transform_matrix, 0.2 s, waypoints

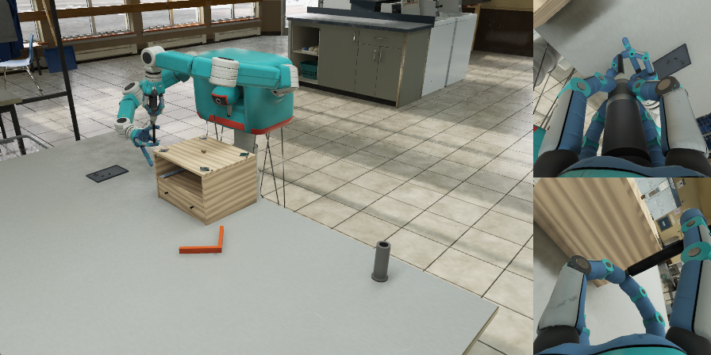R 440 -80 918, 0 99 -13, 98 3 22, 0, tips 0 -5 111, 76 0 122, 0 5 111, -84 0 118. L 441 -62 1063, 3 -14 -99, 98 17 0, 22, tips 0 16 122, 17 0 122, 0 -20 122, -19 0 122. Base. Camera 1450 1383 1588, -68 -59 -43, -65 76 0
right matrix: -0.217 0.976 0.000 0.440 0.122 0.027 0.992 -0.080 0.968 0.216 -0.125 0.918; gripper: 0.000; thumb: 0.000 -0.005 0.111; index: 0.076 0.000 0.122; middle: 0.000 0.005 0.111; ring: -0.084 0.000 0.118
left matrix: -0.172 0.985 0.028 0.441 0.974 0.174 -0.144 -0.062 -0.146 0.003 -0.989 1.063; gripper: 0.022; thumb: 0.000 0.016 0.122; index: 0.017 0.000 0.122; middle: 0.000 -0.020 0.122; ring: -0.019 0.000 0.122
base: 0.000 0.000 0.000

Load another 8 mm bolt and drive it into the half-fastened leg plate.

right matrix: -0.219 0.976 0.000 0.441 0.124 0.028 0.992 -0.079 0.968 0.217 -0.127 0.921; thumb: 0.000 -0.002 0.108; index: 0.075 0.000 0.122; middle: 0.000 0.000 0.106; ring: -0.085 0.000 0.118
left matrix: -0.172 0.985 0.028 0.440 0.974 0.174 -0.144 -0.062 -0.146 0.003 -0.989 1.065; gripper: 0.008; thumb: -0.001 -0.009 0.105; index: -0.017 0.007 0.096; middle: -0.005 0.010 0.101; ring: 0.018 0.006 0.092
base: -0.001 0.000 -0.001
